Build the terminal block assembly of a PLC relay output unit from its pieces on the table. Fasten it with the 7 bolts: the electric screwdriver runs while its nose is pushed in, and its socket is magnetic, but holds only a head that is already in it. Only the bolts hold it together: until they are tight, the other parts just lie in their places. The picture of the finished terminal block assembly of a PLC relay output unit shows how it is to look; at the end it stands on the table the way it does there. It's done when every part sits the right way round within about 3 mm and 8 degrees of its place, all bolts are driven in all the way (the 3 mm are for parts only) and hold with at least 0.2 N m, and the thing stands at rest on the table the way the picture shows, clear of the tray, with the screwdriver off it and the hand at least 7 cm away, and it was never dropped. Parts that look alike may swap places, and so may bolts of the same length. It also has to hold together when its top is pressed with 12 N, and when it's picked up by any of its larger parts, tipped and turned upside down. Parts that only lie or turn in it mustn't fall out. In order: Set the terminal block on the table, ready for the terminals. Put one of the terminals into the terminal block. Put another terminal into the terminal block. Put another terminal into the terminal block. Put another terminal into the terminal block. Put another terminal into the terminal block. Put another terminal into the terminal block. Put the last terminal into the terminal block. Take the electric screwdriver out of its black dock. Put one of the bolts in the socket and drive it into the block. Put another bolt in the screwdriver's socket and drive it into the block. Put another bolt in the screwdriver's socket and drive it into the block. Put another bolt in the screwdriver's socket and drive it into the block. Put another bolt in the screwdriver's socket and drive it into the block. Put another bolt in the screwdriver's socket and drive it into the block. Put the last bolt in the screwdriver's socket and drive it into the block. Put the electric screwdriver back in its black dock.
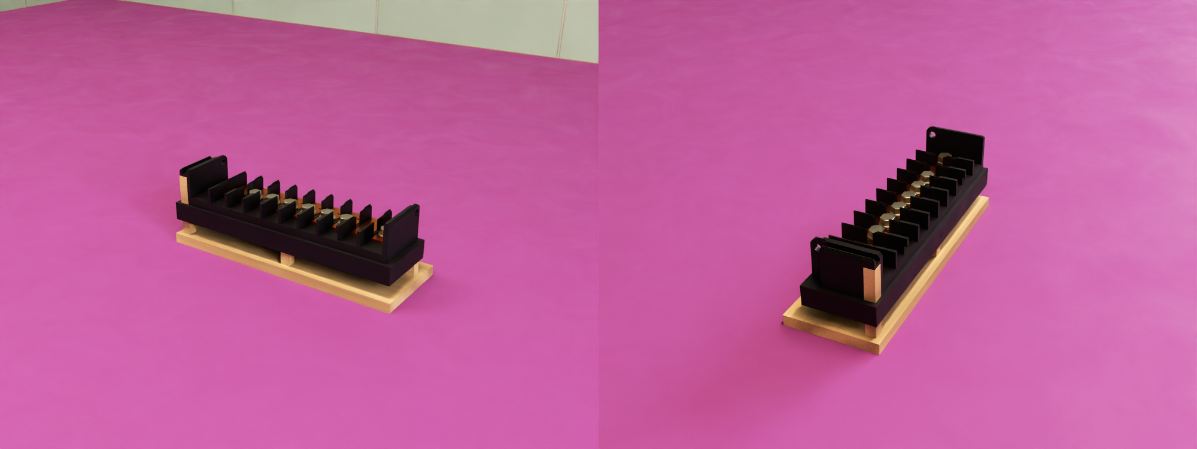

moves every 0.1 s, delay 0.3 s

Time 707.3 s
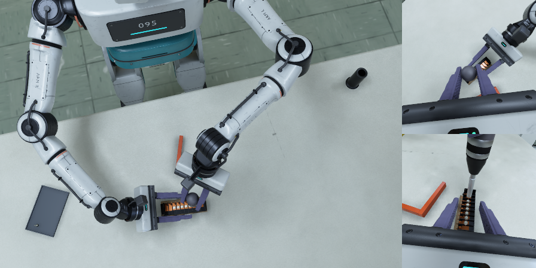C574 R486805278581558510512500401031e383753326 L494773276479589460410499543035e555713360

R453496494497498512500 L475493497e481493492
R452498493498499513500 L474494496
R450498492498499514500 L473494496
R450499492498500514500 L472495496
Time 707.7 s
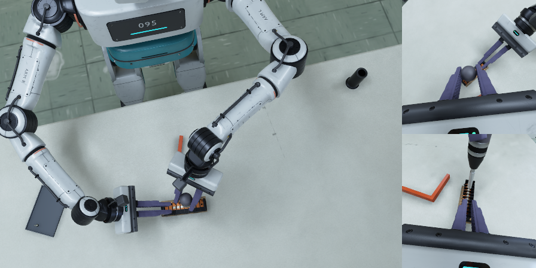C574 R467801275572569509514498401011e373743327 L485769275479589460410499543035e549711357

R450500492498500514500e486482504 L472495497
R449501493498500514500 L473495497e476497495
R448500494499501514500 L474496496
R448501494499501514500 L478496497
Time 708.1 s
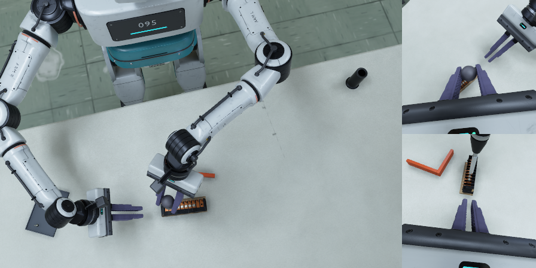C574 R445801272556582507515498401011e366736329 L473768274479589460410499543035e538710353

R448503494499501515500 L483497500
R449503495499502515500e492488504 L490496500
R450503496499502514500 L495497500
R448504496499503514500
